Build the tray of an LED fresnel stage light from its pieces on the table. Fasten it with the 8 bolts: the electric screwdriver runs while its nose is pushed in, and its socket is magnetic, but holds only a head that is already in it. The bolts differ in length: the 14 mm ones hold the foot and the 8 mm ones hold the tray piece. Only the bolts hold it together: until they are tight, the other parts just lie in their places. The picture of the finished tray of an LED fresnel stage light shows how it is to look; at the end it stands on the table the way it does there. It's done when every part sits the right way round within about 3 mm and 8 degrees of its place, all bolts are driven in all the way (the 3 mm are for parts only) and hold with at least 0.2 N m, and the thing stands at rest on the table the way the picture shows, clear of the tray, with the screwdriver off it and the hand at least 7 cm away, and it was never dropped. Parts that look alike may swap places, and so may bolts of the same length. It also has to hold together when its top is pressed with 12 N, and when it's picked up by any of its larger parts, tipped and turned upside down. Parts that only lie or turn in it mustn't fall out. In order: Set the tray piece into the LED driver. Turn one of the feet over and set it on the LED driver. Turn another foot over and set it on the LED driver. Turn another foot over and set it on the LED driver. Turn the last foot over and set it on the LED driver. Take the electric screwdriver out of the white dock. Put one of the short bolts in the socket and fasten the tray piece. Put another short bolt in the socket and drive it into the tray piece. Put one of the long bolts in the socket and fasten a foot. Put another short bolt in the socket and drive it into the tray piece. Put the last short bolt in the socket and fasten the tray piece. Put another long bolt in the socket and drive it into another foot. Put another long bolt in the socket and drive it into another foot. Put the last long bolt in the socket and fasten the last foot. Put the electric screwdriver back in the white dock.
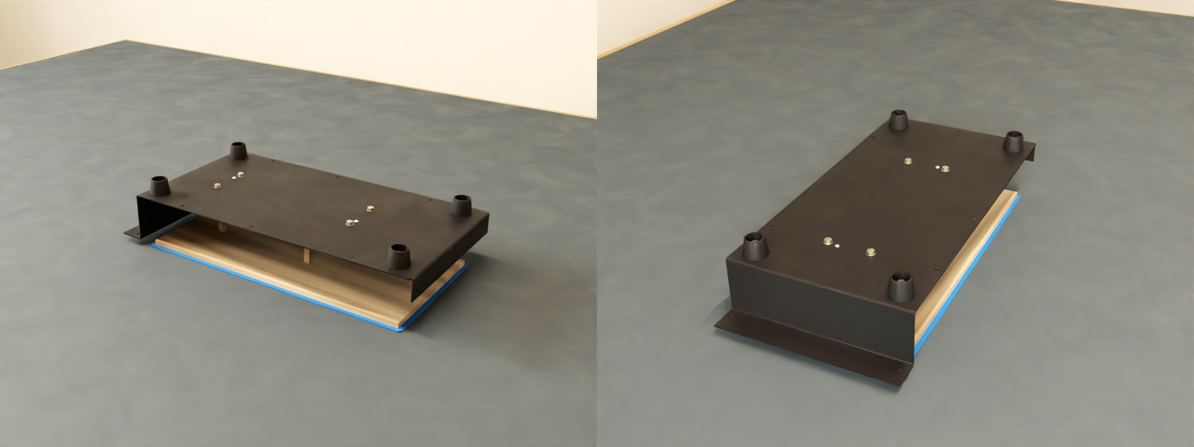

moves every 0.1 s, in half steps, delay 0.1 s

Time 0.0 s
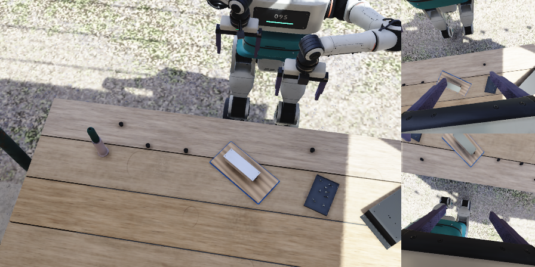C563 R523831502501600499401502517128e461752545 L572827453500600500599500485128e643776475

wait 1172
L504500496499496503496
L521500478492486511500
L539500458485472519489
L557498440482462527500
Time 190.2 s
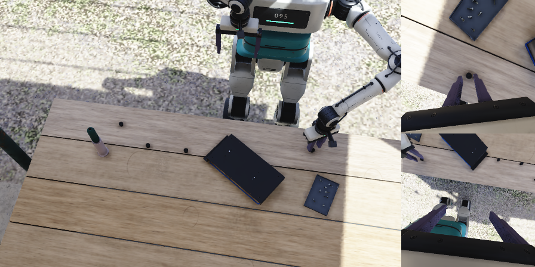C563 R523831503501600499401502517128e460751544 L603908441500600500407500464032e663814473

hold
L500500500498500501505
L500500500498500501497
hold
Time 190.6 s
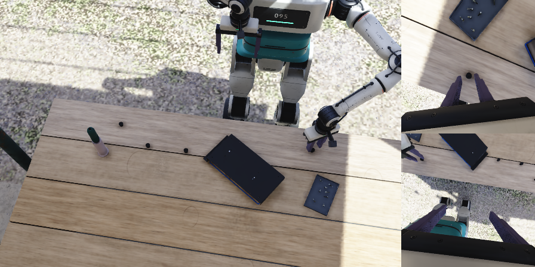C563 R523831502501600499401502517128e460751544 L603909441500600499407500464037e664814473

hold
L500500500500500500507
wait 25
L499504498500500500495
L497512495
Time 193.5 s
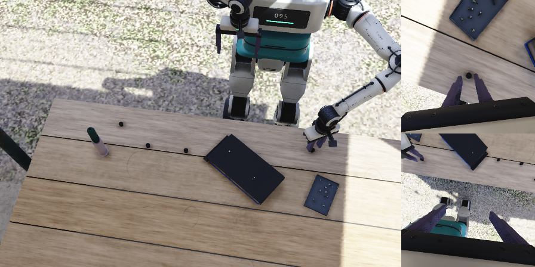C563 R523831502501600499401502517128e460751544 L603909441500600499407500464034e664815473

L497520495500500500494
L498522496
L502518499
hold
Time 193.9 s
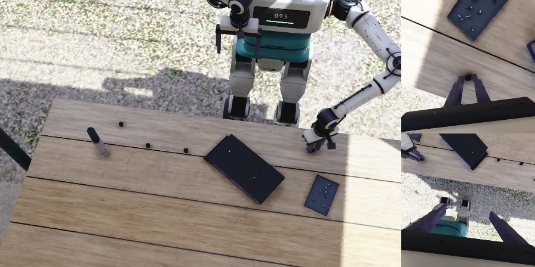C563 R523831502501600499401502517128e460751544 L602912440500600499407500464028e662816473

L500502500
L500500500500500500472
hold
hold
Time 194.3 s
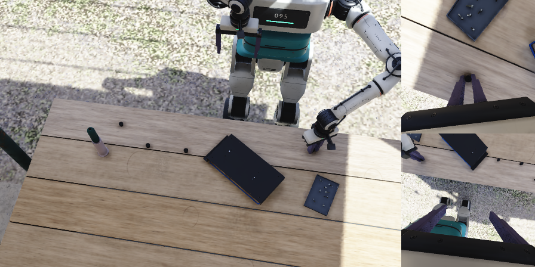C563 R523831502501600499401502517128e460751544 L602913440500600499407500464018e662817473

hold
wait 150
R499502494497508495494e485520501 L496484502503500505500
R496506484493520486500e460542505 L493454504510502515500e524486512
R492512475489532474484 L479432506516502528500
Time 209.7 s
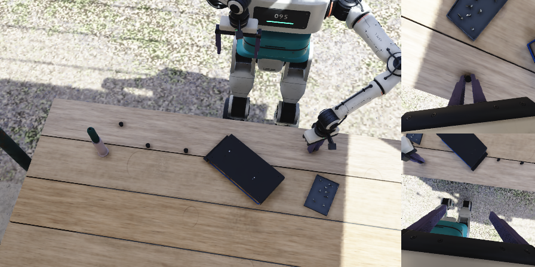C563 R523831501504600497402505521128e459753544 L602911440497600501407497464017e663817473

R490516467488542468500 L452422511522502538500
R490518462490546462490 L427428514523502542500
R491516460491546460500 L410434516522504540500e487508493
R489514461493544459491 L400438519522504540500
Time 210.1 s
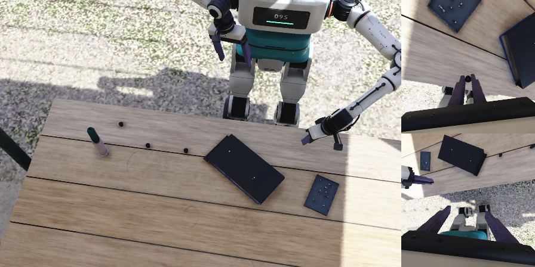C563 R521834494527595484418531549102e446765551 L590895443470594516410477464017e668815476

R488514463496544457500 L400438519522502540500
R489514465500542455490 L403438520523502542500e477522489
R488514463504540455500 L404438519522502543500
R486514462508538453490 L403436517521500541500
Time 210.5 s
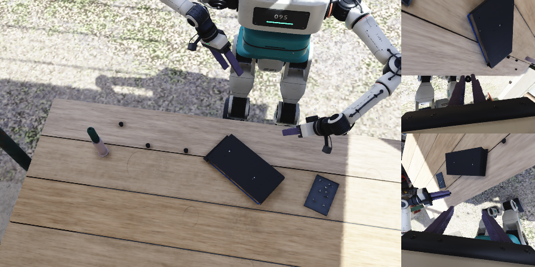C563 R518838486549582471453554570083e435784560 L569881447444576532419457460017e663819473

R486512462509536451500 L405434521521500541500
R486512462509534451491 L408434522521500541500e467534492
R488510463512532449500 L410434525521502541500
R489508465514530448490 L411432523521502541500
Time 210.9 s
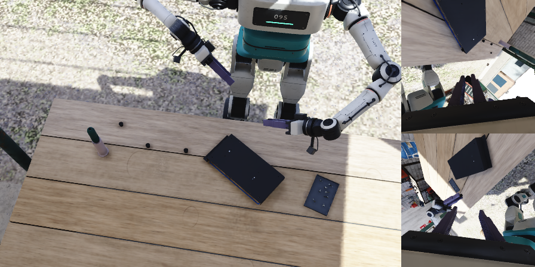C563 R515840478568562460495558581064e430806567 L548867451425550542434441453017e656826471

R489508465516526447500 L411430518521500541500e445568503
R489510465517522445490 L413432515521498541500
R486510464519518444500 L421440513519498538500e435570513
R488508468519514448491 L436450510515500530500
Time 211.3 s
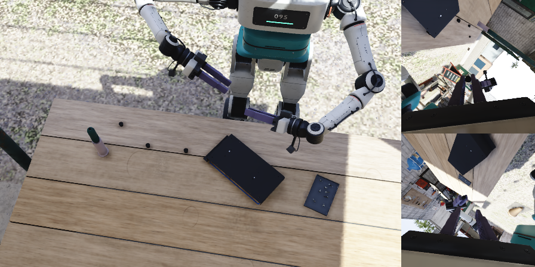C563 R512843470582533453535537586044e431816571 L527850455414515548456431443017e640842471

R490504471517510453500e496452470 L456464506512500523500e454540512
R494502474516508456492 L469470505508498516500
R496502475518506455500 L482482505504498509500e482520509
R499500471516506456500
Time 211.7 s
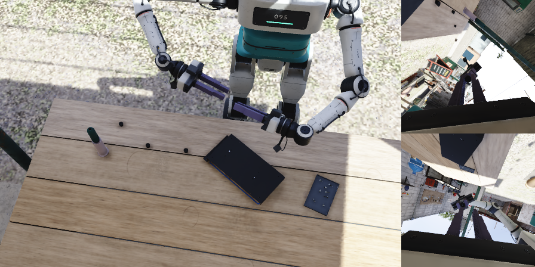C563 R511844464586511451548510587027e430806562 L520844456413501549465430438017e632849473

R509502469512504470500e506474428
R519504466
R518502478e508482458
hold
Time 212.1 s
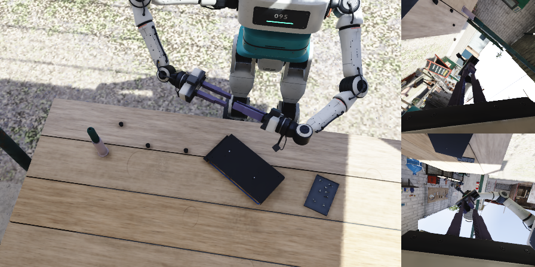C563 R514845458587501450550499587027e431802550 L520844456413501548465430438017e632849474

R502498499
hold
hold
hold
hold
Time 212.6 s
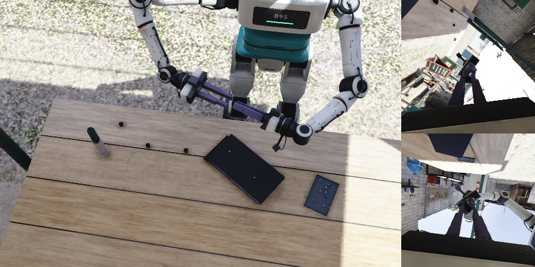C563 R515845458586502450550499586027e432801548 L520844457413501549465430438017e632849474

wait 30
R502500499
R507502496
R511502495499500498503
R514502493
R514502493
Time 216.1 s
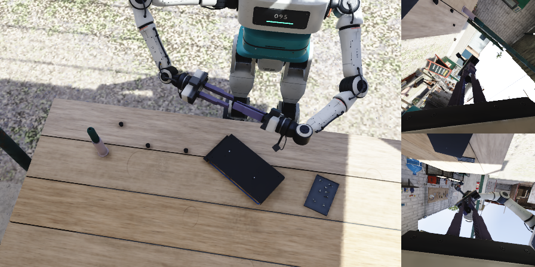C563 R516845457586501450550499586027e432801547 L520844457413501549465430438017e632849474

R513502494e505492484
R509502496501500502495
hold
hold
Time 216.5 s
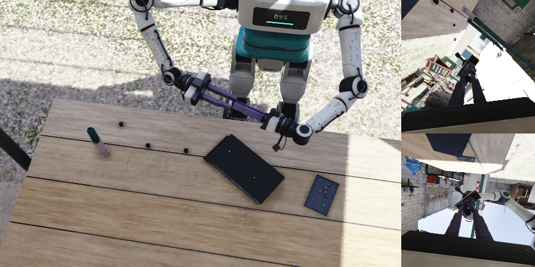C563 R519846456586501450550499586030e433800543 L520844457413501549465430438017e632849474

R500500500500500500470
hold
hold
hold
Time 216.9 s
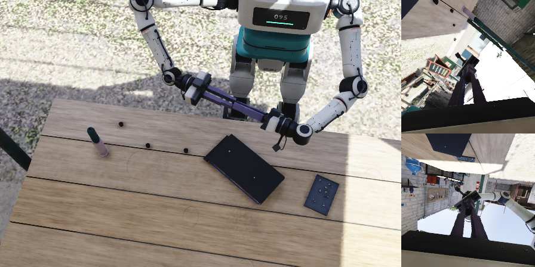C563 R519845455586501450550499586016e433799543 L520844456413501548465430438017e632849474

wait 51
R498500501 L500500500500500500515
R491500504 L500500500500500500508
R481500512
R476500514 L515500490
R479498513 L531500482
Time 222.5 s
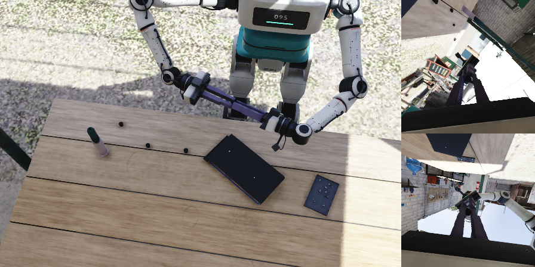C563 R516845457586501450550499586016e432800547 L520844456413501548465430438026e633849474

R489498505 L542500477
L544498476
L538498477
L529500483
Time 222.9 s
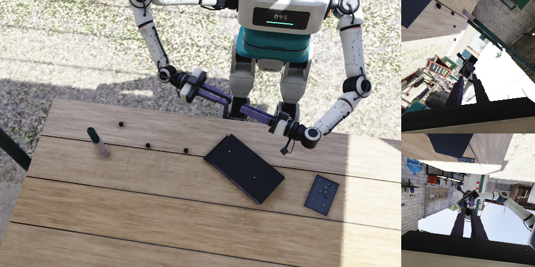C563 R514845458586501450550499586016e432800548 L528844452412501548465430438025e636849474

L518500491e497504504
hold
hold
hold
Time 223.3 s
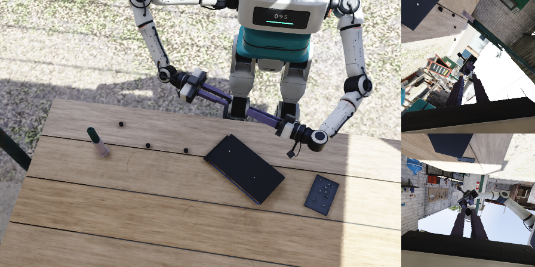C563 R514845458586501450550499586016e432800548 L532844450413501548465430438025e636849474

hold
hold
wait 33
Re503490492
Re510472479
